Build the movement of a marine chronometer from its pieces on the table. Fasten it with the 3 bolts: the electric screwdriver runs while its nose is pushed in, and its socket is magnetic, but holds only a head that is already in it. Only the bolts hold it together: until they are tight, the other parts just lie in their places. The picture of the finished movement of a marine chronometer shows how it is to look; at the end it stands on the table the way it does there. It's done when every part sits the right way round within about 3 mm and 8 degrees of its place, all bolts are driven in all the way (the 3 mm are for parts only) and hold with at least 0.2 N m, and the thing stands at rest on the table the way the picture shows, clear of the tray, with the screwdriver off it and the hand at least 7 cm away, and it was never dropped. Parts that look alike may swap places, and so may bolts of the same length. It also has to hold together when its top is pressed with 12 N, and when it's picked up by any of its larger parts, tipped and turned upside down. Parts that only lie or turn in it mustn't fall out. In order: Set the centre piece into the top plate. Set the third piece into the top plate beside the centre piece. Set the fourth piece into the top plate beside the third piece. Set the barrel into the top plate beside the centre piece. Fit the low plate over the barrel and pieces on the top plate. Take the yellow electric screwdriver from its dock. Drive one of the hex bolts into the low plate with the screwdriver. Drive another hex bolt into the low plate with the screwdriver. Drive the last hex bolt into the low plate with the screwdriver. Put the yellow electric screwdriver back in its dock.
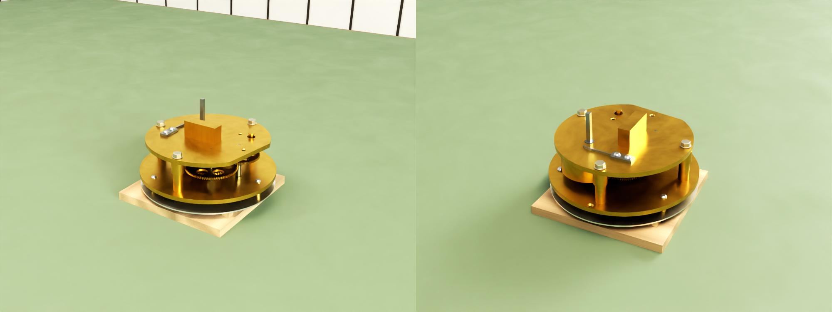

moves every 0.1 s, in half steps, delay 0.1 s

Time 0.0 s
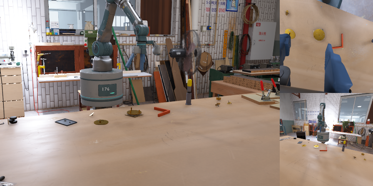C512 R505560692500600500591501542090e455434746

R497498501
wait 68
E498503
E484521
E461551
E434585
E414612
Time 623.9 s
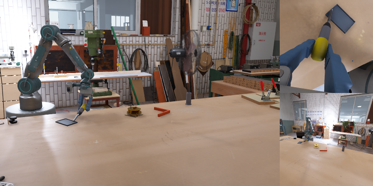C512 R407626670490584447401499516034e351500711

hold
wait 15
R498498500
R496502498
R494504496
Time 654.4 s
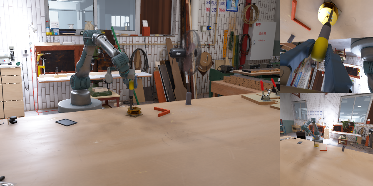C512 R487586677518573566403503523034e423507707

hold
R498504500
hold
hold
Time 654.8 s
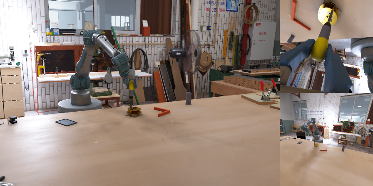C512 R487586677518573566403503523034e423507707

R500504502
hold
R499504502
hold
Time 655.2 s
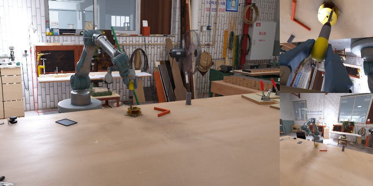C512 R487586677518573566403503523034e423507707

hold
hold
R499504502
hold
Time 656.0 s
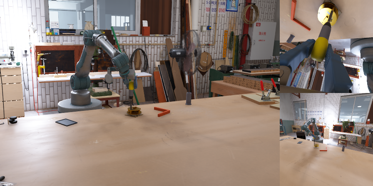C512 R487586677517573566403503522033e423507707

R499504502
hold
hold
hold
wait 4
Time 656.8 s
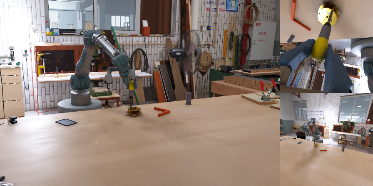C512 R487586677518573566403503523033e423507707

hold
hold
hold
hold
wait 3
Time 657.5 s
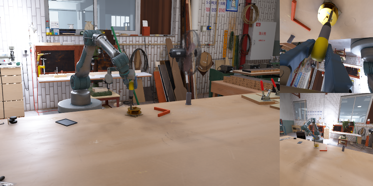C512 R487586677518573566403503523033e423507707

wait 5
R498500500
R498496500
R498494499
R498494499
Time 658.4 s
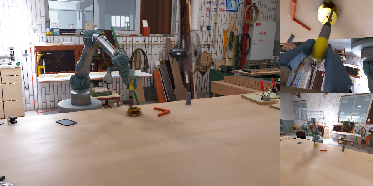C512 R487586677518573566403503523033e423507707

R497494497
R495494497
R495494497
R495492495
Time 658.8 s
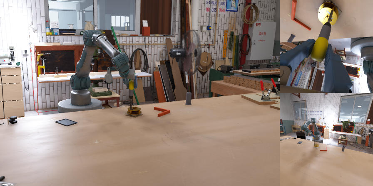C512 R487585677518573567403503523033e423508706

R493492496
R493492496
R495492497
R495492497
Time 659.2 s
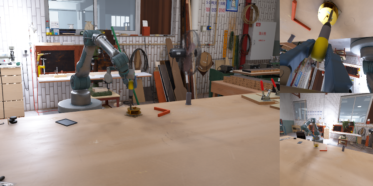C512 R486585676518573566403503523033e422507707

R496492499
hold
R498494499
R498494499
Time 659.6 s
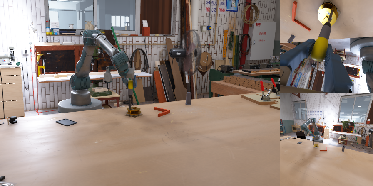C512 R486584676518574565403503523033e422507707

R498494499
R496494501
hold
hold
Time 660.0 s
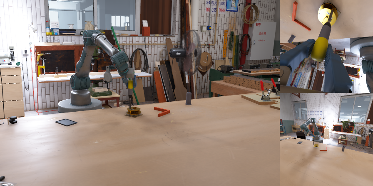C512 R486584675518574565403503523033e422507707

R498496500
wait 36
R498494500
R498492500
R498484500
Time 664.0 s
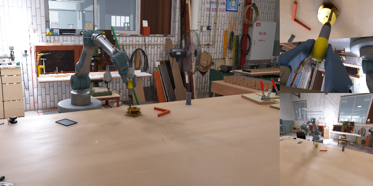C512 R486583675518574565403503523033e422507707

R500476502
R506468509500502500500
R518462516500504500500
R533460527498508500500
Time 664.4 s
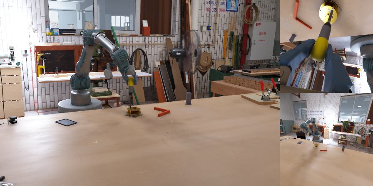C512 R487579676518574565403502524033e422506708

R549462539496510501500
R564466551496514501500
R576470561496516501500
R582472564496518499500
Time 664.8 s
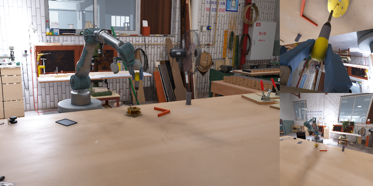C512 R499572685522576562405502532033e423504714

R585476565497518499500
R583480564497520499500
R583482562497520499500
R580482561497520499500
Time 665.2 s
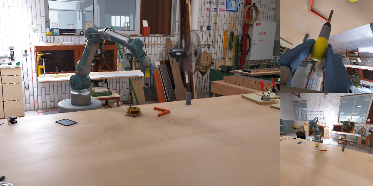C512 R518568699530577556411502545033e426502721

R582484561499520498500
R584482563499518498500
R585482562499518498500
R587484563498520497500
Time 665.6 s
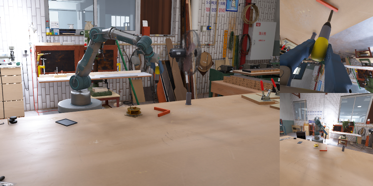C512 R536565712537578551417502556033e431502727

R586486562498520497500
R583486562500520497500
R584486561500520497500
R584486562502518496500
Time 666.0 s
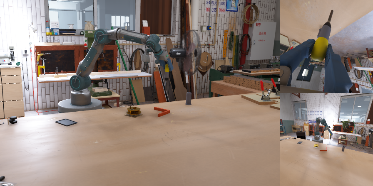C512 R555563725544578544426503567033e437504732

R585490563502518496500
R585492561501520496500
R583492560500520494500
R582492562501520496500
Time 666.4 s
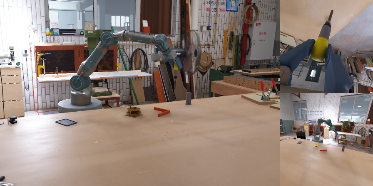C512 R573561739551577538436504577033e447509737

R583492563502518494500
R581496562502518494500
R579504559502518494500
R569512551503516495500
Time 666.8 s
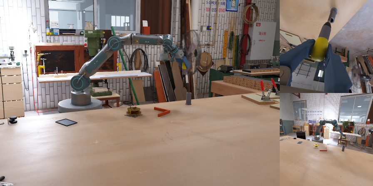C512 R591561752558575532447505585033e458517743

R557522541503512495500
R539528529500508496500
R521528516499506497500
R507522508
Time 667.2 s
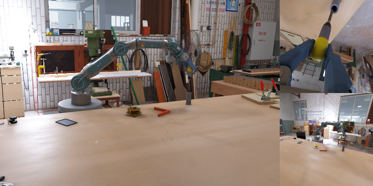C512 R603567760562573528454505589033e467526748

R499514502
R498508499
hold
hold
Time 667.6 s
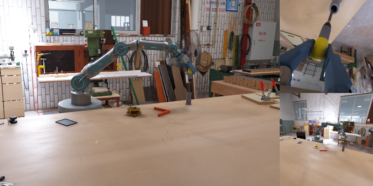C512 R604570761562573527455505589033e468527748

hold
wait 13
R495498502
R494504504
R493512505
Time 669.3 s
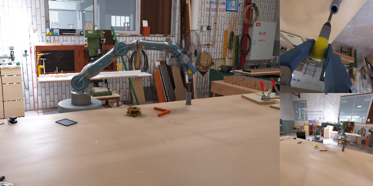C512 R604571761562573527455505589033e468527748

R492522507
R493536505
R495546502
R496554500
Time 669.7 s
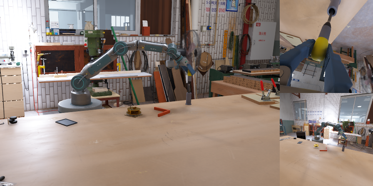C512 R603576762563573527455505589033e467526749

R497556501
R497550501
R497542501
R496530500
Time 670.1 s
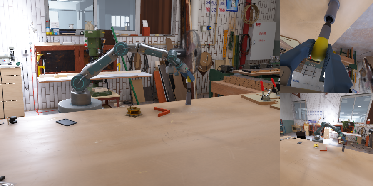C512 R603589762562573528455505589033e468527749

R496522500
R496512500
R497506501
R496502503
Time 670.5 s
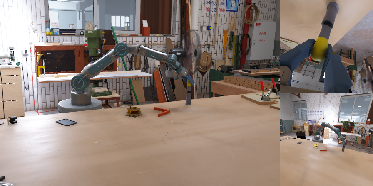C512 R603595762563573528455505589033e469528749

R495502502
hold
hold
hold
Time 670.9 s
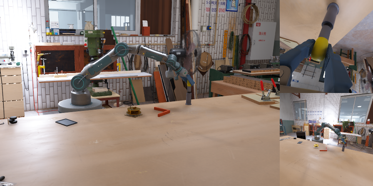C512 R603595761563573527455506589033e469528749

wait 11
R496500503502500501517
hold
hold
hold
hold
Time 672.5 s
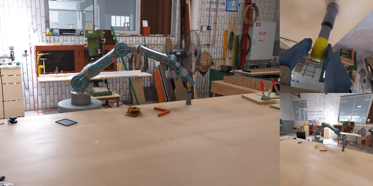C512 R603596762563573528455505589052e469529749

hold
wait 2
R496496503500500500508
R496496504
R495498506
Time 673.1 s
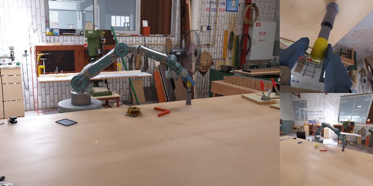C512 R603596762562573528455505589050e469529749

hold
hold
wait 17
R496494500
R491492500
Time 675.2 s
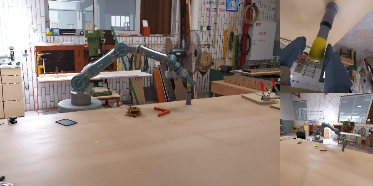C512 R603596762562573528455505589058e469528749

R487486498
R484480496
R476472495
R468466493
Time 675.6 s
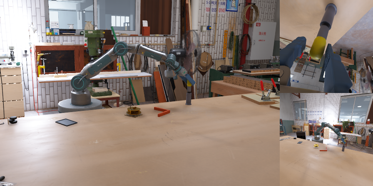C512 R601594762563573528455505589058e467526749

R464462491
R468464488
R474470489
R481478493
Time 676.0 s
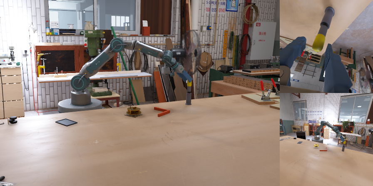C512 R594587760563573528455505589058e461519748

R487484498
R493490501
hold
hold
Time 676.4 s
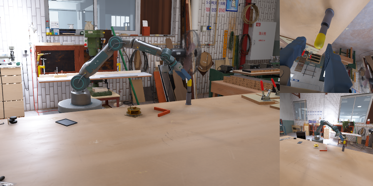C512 R592584759563573528455505589058e459517748

hold
hold
hold
hold
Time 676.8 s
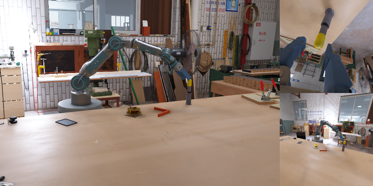C512 R592584759562573528455505589058e459517748

hold
hold
hold
hold
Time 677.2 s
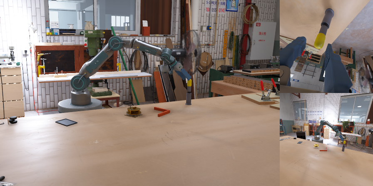C512 R592584759562573528455505589058e459517748

done
